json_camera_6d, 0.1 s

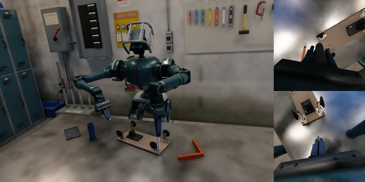R -191 187 1352, 46 87 -19, -77 28 -58, 2. L 109 184 1028, 8 95 32, -17 -30 94, 36. Base. Camera 677, -10 -94 -32
{"right": {"position": [-0.191, 0.187, 1.352], "rotation": [0.450, -0.416, -0.791, -0.765, 0.277, -0.581], "gripper": 0.002}, "left": {"position": [0.109, 0.184, 1.028], "rotation": [-0.982, 0.130, -0.137, -0.170, -0.298, 0.939], "gripper": 0.036}, "base": [0.000, 0.000, 0.000]}

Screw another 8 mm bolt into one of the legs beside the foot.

{"right": {"position": [-0.191, 0.187, 1.352], "rotation": [0.450, -0.415, -0.791, -0.765, 0.278, -0.581], "gripper": 0.000}, "left": {"position": [0.119, 0.183, 1.025], "rotation": [-0.985, 0.062, -0.161, -0.172, -0.318, 0.932], "gripper": 0.000}, "base": [0.000, 0.000, 0.000]}
